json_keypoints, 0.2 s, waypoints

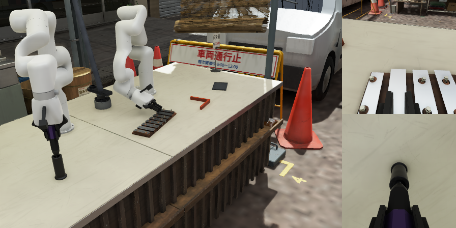R 435 -587 199, -1 0 -100, -67 -74 0, 28. L 358 93 49, 89 24 -39, 26 -97 0, 13. Camera 1492 -1143 757, -58 70 -41, 78 63 -3
{"right": {"points": [435.5, -587.7, 319.0, 450.8, -569.2, 198.9, 418.5, -605.1, 199.0]}, "left": {"points": [251.4, 64.5, 95.4, 362.4, 76.6, 48.5, 353.9, 108.8, 48.6]}}

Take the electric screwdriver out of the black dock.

{"right": {"points": [436.2, -587.3, 405.8, 442.9, -579.7, 285.8, 429.4, -594.5, 285.8]}, "left": {"points": [251.4, 64.4, 95.5, 362.5, 76.6, 48.6, 354.0, 108.7, 48.6]}}
